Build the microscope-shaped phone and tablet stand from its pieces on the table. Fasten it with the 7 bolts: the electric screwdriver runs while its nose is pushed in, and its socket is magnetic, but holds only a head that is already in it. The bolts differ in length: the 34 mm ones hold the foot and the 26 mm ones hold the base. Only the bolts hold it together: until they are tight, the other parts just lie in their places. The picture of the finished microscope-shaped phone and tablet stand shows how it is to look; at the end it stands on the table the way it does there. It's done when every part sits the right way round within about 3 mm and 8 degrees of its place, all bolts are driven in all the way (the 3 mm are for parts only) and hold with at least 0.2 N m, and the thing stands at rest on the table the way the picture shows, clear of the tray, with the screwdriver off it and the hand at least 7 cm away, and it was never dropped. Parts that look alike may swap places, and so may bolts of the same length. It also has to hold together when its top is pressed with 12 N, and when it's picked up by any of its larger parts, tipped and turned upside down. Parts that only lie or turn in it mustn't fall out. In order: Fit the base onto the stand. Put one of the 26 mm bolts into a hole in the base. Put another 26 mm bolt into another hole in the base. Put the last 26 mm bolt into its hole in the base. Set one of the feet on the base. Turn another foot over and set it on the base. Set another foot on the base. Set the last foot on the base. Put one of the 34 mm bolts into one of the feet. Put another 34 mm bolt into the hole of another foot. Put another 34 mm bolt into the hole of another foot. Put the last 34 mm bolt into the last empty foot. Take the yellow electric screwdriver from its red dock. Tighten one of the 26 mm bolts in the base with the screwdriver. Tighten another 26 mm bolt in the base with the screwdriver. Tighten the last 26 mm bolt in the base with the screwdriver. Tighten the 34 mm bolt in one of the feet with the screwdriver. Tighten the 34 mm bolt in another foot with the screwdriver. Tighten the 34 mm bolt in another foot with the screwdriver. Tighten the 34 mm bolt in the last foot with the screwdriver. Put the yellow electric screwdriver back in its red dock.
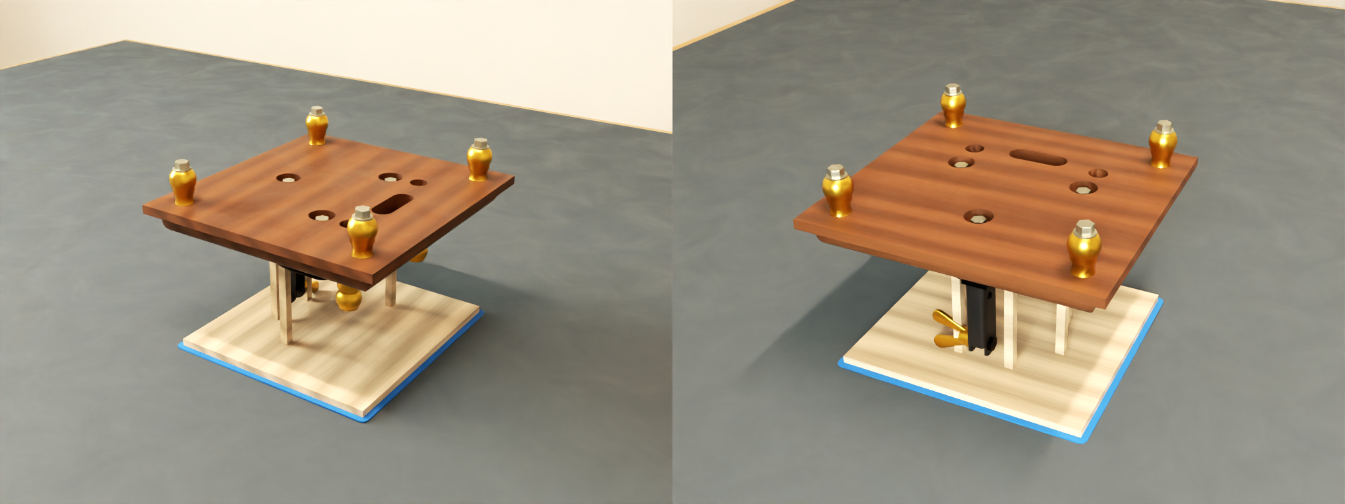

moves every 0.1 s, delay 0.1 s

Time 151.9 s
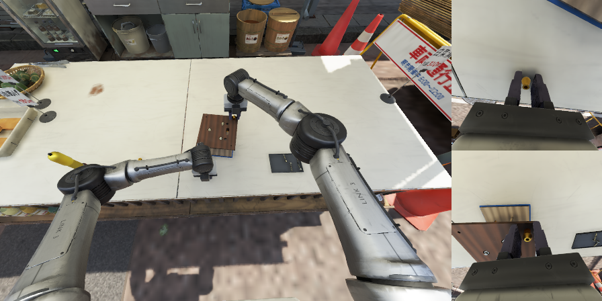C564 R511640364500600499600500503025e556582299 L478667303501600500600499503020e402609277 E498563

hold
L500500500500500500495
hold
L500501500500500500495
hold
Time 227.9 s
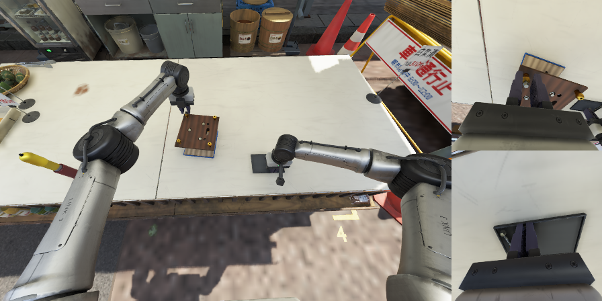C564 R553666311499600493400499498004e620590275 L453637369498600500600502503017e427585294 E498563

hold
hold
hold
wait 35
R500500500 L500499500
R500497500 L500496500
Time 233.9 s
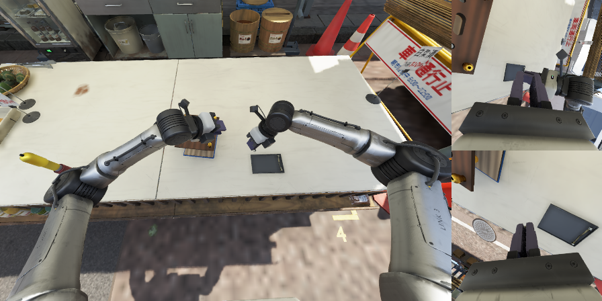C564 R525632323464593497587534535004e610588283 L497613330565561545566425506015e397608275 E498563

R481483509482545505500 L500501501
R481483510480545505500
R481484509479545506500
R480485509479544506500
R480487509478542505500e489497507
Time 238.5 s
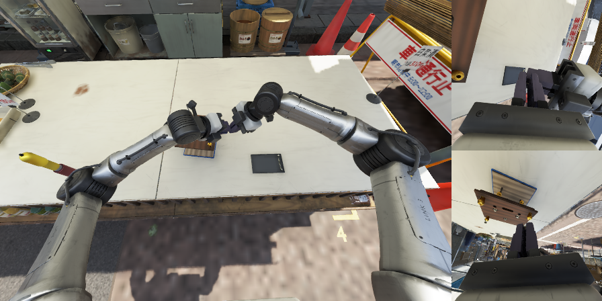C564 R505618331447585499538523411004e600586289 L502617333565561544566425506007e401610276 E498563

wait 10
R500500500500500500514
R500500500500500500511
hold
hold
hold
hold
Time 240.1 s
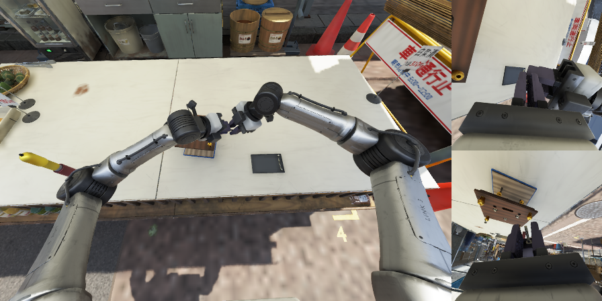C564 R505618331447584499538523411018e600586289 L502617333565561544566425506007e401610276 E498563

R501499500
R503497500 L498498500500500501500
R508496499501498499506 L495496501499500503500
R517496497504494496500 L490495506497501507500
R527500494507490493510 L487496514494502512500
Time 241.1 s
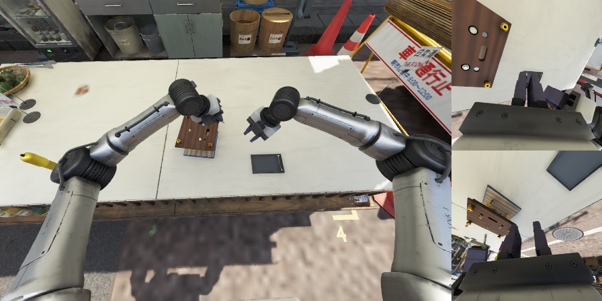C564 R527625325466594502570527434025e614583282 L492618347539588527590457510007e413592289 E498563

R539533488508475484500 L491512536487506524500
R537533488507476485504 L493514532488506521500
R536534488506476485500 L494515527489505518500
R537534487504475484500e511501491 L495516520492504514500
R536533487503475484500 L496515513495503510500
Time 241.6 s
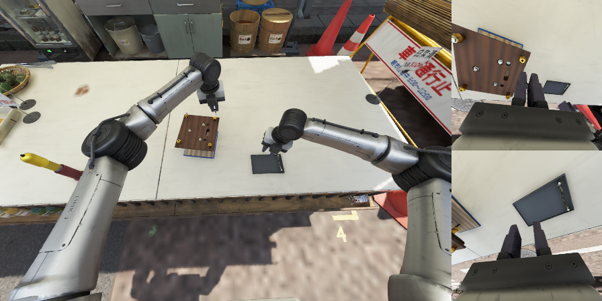C564 R548643319492600506596509475025e621585275 L487624363505600503600494505007e442580296 E498563

R534532489502477485497 L497512506498501506500
R530530490501481487500 L499507502
R522526493500486490500 L499504501500500501500
R513520496500491494500
R506513499500496497500
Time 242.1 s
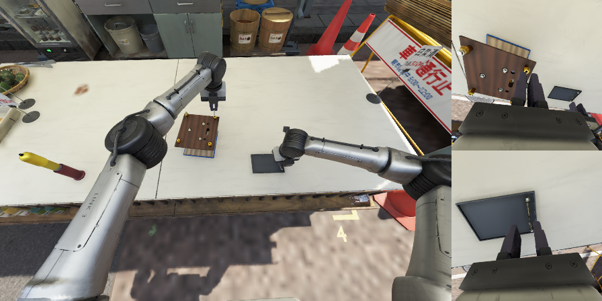C564 R563657314512599508599487510026e624587272 L486628366498600499600502503007e448579296 E498563

R502507500500499499500
R500503500
hold
hold
hold
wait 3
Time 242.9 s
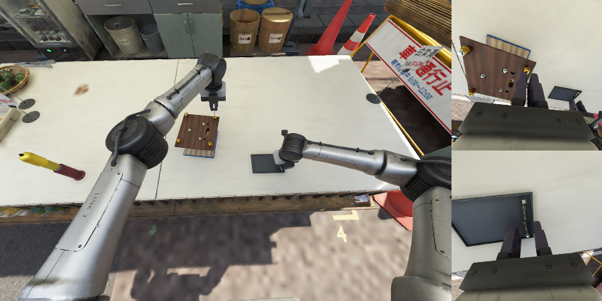C564 R564660314514599509598486512026e624588272 L486628366498600499600502503007e448579295 E498563

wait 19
R500500500500500500503
R500501500 L501502499
R499502500500500500494 L501503499
R499504500500501500500 L501504499
R499506500500501500494 L500504500
R500507500500501500500
R500507499500501500494
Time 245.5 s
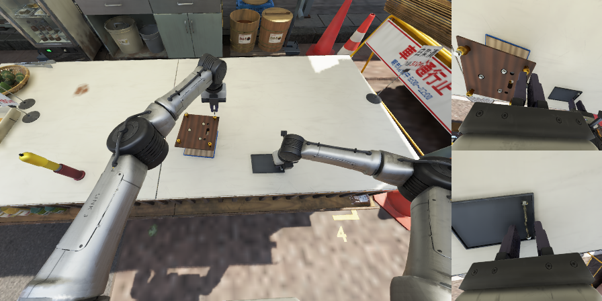C564 R564662314514599508598486511025e623588272 L486629365498600499600502503007e448580295 E498563

R500507500500501500494
R500507500
R501505500
R501504500500500500495
Re499498501
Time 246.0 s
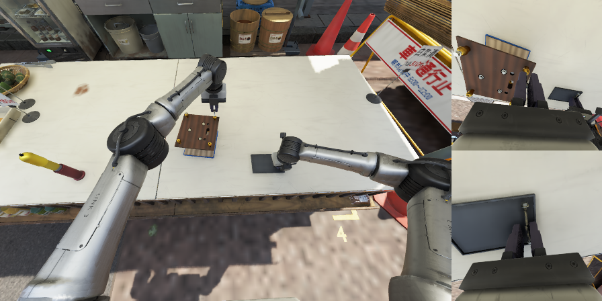C564 R564665314514599508598486510011e623590272 L486629365498600499600502503007e448580295 E498563

R500502500
L500500500
hold
R500500500500500500497
R500500500500500500497
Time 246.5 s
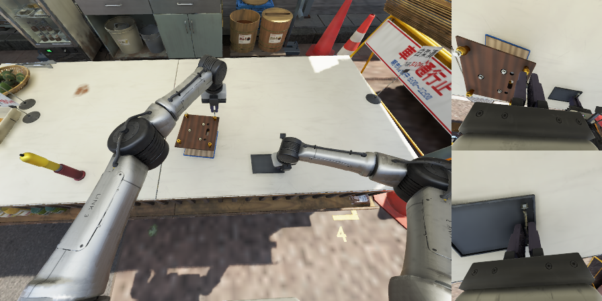C564 R564666314514599508598485510004e622590273 L486630365498600499600502503007e448581295 E498563

R499500500500500500497
hold
hold
hold
hold
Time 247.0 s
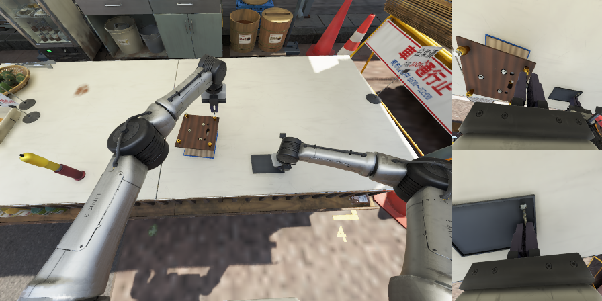C564 R564666314514599508598485510003e622590273 L486630365498600499600502503007e448581295 E498563

hold
hold
R500500499500500500504
hold
hold
hold
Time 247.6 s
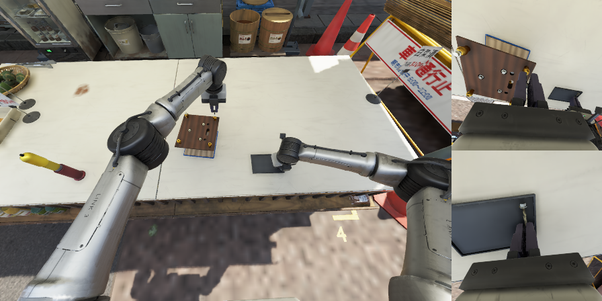C564 R564666314514599508598485510004e622590273 L486630365498600499600502503007e448581295 E498563

hold
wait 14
L500501500
L501502500
L501503500
L500503499
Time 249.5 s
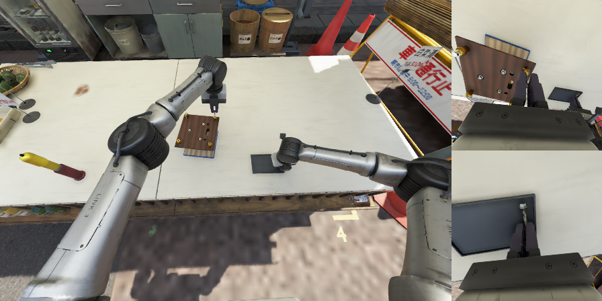C564 R564666314514599508598485510004e622590273 L486630365498600499600502503007e448581295 E498563

hold
R500501500 L500503500
hold
hold
hold
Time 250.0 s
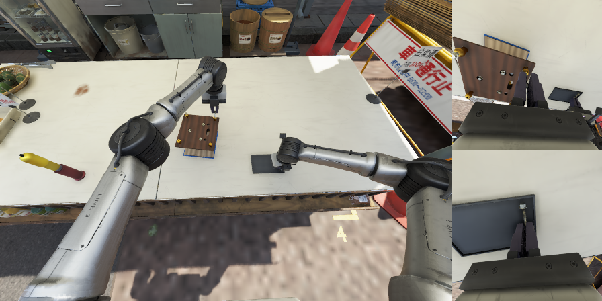C564 R564666314514599508598485510004e622590272 L487631365498600499600502503007e449581295 E498563

hold
hold
hold
hold
hold
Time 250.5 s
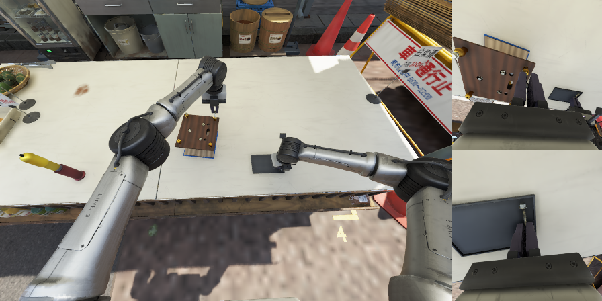C564 R564666314514599508598485510004e622590272 L487631365498600499600502503007e449581295 E498563

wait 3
L499504499
L499506499
L499510499
L500510499
L500509500
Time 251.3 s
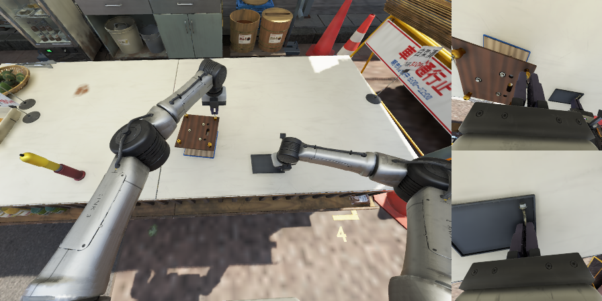C564 R564666314514599508598485510004e622590272 L486633365498600499600502503007e448582295 E498563

L499508500
L499506499
L500505499500500500510
hold
hold
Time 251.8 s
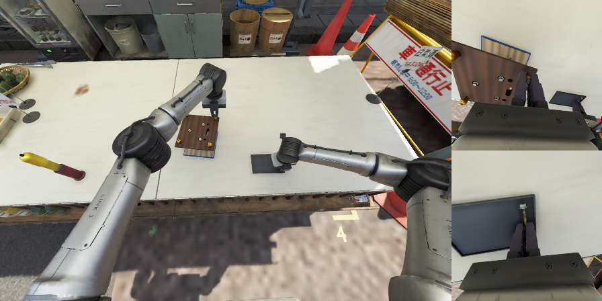C564 R564666314514599508598485510004e622590272 L486637365498600499600502503007e449584295 E498563

hold
hold
hold
hold
hold
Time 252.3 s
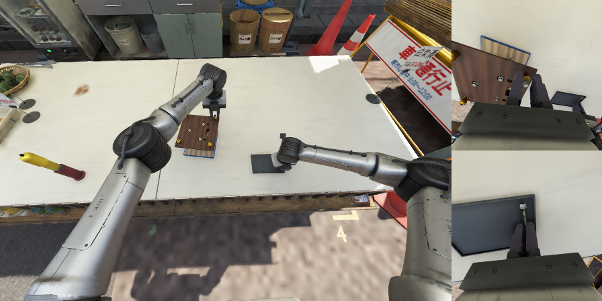C564 R564666314514599508598485510004e622590272 L486637365498600499600502503017e449584295 E498563

hold
hold
hold
hold
hold
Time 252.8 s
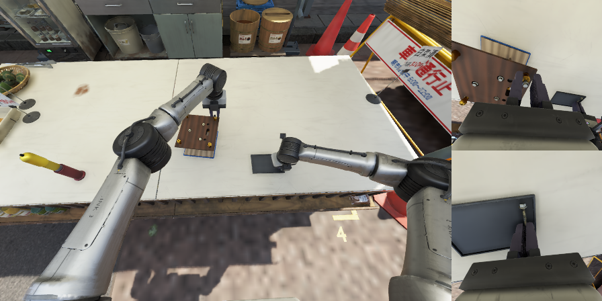C564 R564666314514599508598485510004e622590272 L486637365498600499600502503017e449584295 E498563

hold
hold
hold
hold
hold
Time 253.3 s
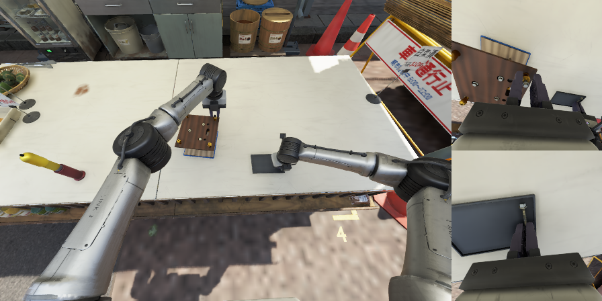C564 R564666314514599508598485510004e622590272 L486637365498600499600502503017e449584295 E498563

hold
hold
hold
hold
hold
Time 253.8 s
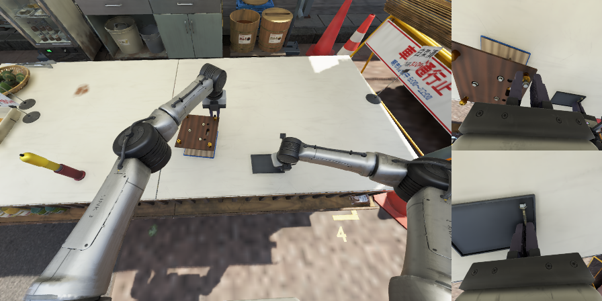C564 R564666314514599508598485510004e622590272 L486637365498600499600502503017e449584295 E498563

hold
hold
hold
hold
hold
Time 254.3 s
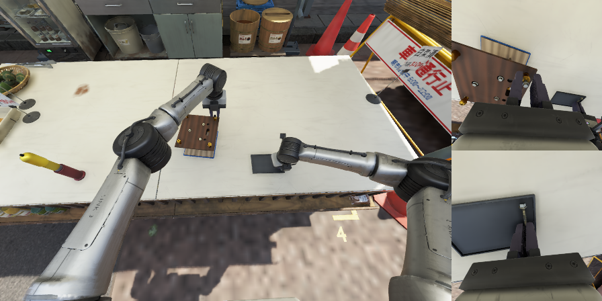C564 R564666314514599508598485510004e622590272 L486637365498600499600502503017e449584295 E498563

hold
hold
hold
hold
hold
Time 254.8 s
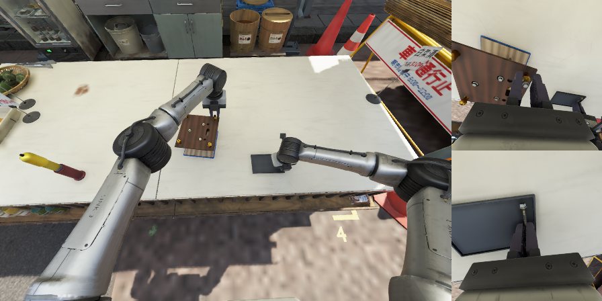C564 R564666314514599508598485510004e622590272 L486637365498600499600502503017e449584295 E498563

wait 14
R500499500 L500499500
R500496500 L500496500
R498492501500501501500 L500492498501500499503
R494486502500504502500 L500486494503499496500
R488481504500507505500 L500482489505498492500e459500500
R480477506500511508500 L500479481507496488500
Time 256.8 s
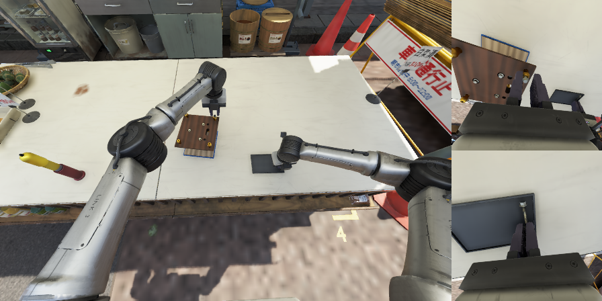C564 R562662314512599508599487506004e622589273 L487632364502600502600498504017e439584295 E498563

R474474508500515510500 L500477475509495485503
R468473509499519512500 L501475469511495481495
R464472510498522514500 L501474465512494478500
R462471511497523515500e489496511 L501474462512494476500
R463470510496522515500 L502475461512494475505e450519475
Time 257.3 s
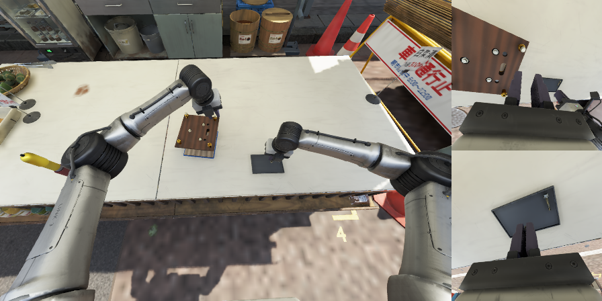C564 R549650318496600506597505478004e619588276 L488622351528594520595470509020e415590290 E498563

R464469511494522515500 L505477460511494475500
R463469511493523515500 L506480460511495476500
R462469511492523515500 L509489468509496480500
R460469511491522515500 L512496478507497484500
R461472512490521514500 L514503490504499489500
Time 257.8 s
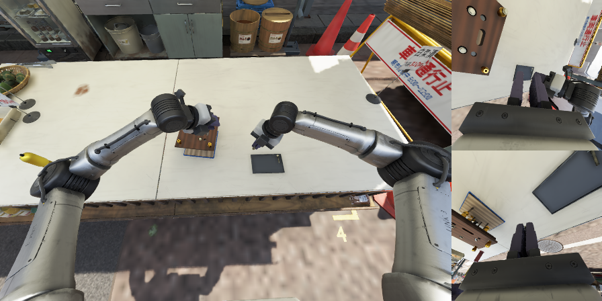C564 R528633324471596502576525439004e612586282 L491611332559570541574433508015e395601277 E498563

R461474512489520513500 L513508498502500494500
R464478511490518512500e481499511 L510508502
R469482509491515511500 L506506503
R479489507494511508500
R486494504496507505500
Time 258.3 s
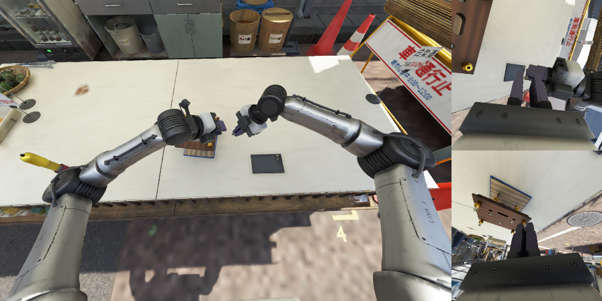C564 R508620330449586499542524413004e601587289 L497614330565562544566426506015e397607275 E498563

R494498502
hold
R500500500500500500500
R500500500
hold
hold
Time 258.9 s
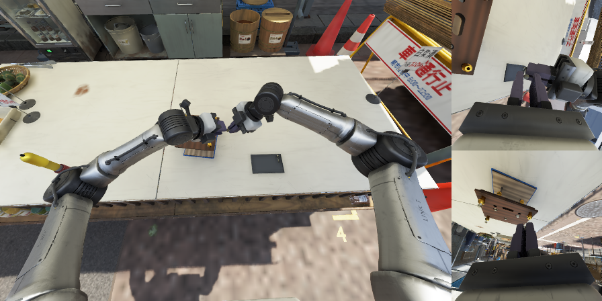C564 R505619331446584499538523410004e600587289 L497614330565562544566426506015e396607275 E498563

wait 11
L501501501
L503502502
L506504504
L508506505
L508507505
L506507505
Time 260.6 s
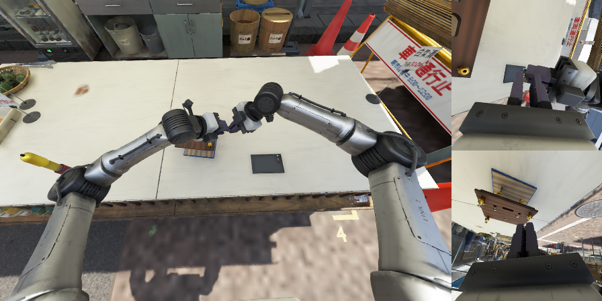C564 R505619331446584499538523410004e600587289 L500616332565562544566426506015e399608276 E498563

L505505503
L503503502
hold
hold
L500500500500499500494
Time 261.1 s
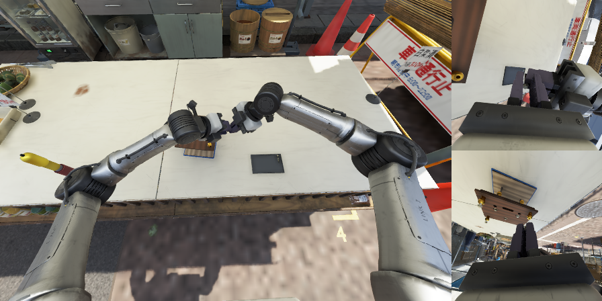C564 R505619331446584499538523410004e600587289 L502618333565562544566426506015e401609277 E498563

hold
hold
hold
L500500500500501500496
hold
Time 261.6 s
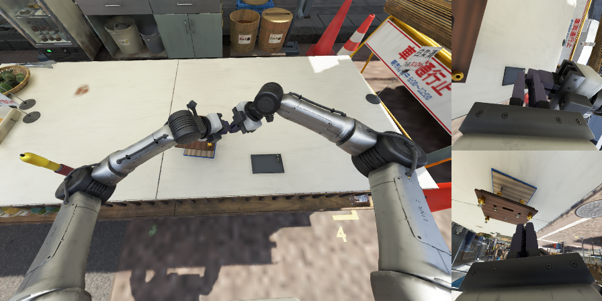C564 R505619331446584499538523410004e600587289 L502618333565562545566426507011e401609277 E498563

L500500500500500500496
L500500500500500500504
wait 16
R500500500500500500514
R500500500500500500511
hold
hold
hold
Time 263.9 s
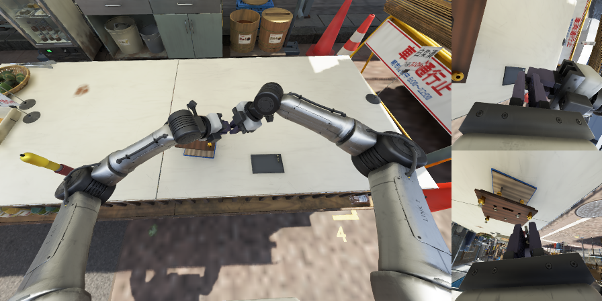C564 R505619331446584499538523410018e600587289 L502618333565562544566426506011e401609277 E498563

R502498500501499500500 L497498499
R505496499502496499505 L493496498499500502500
R511494498507489498500 L484495496497501506500
R517495498512481497509 L475495496495502510500
R523499497517471496500 L463498497493503516500
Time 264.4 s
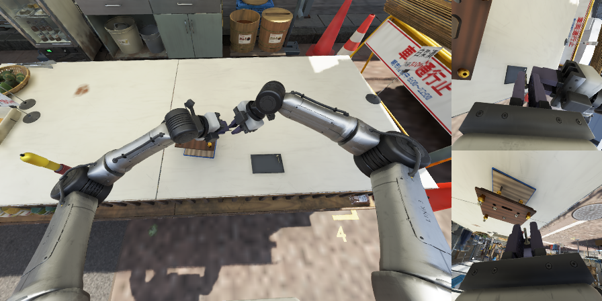C564 R508617331447585499545527414019e601586289 L498617332563565543569428507011e399607277 E498563

R525503496521463495500 L456501499491505521500
R526508496523458494500e515497492 L451504502489506524500e485468504
R526511496523456493500 L450507504487506524500
R525514496522454493500 L450510505487506524500
R524516495521453493505 L451513504487506524500
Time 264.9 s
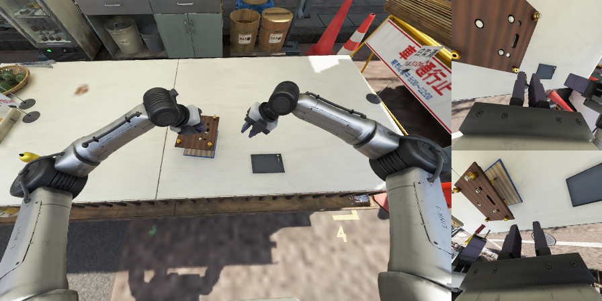C564 R523620328458591500589542482024e610585284 L472617332535591523592462510011e390591278 E498563

R524518495520453494500 L455516504487506523500
R523518495519453494500e511500492 L460517504487506521500
R522519495518452493500 L470518503490505516500
R522518496517451493505 L478517503493503511500
R522519496515452493497 L488514501496502506500
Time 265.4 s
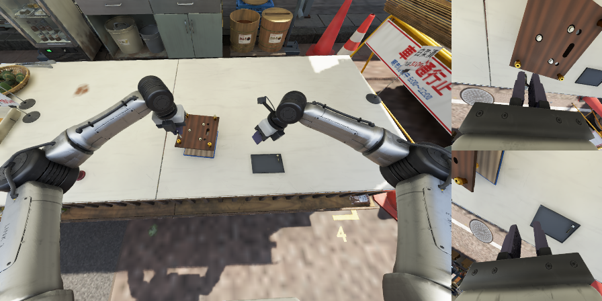C564 R536630327469595500570523568029e616587279 L451626333503600502600497504011e391587279 E498563

R522520496514451494500 L495509500
R521520495513451494500e508500494 L500505500500500501500
R520520495512451493500
R520520495511451493500
R521520495509450493500
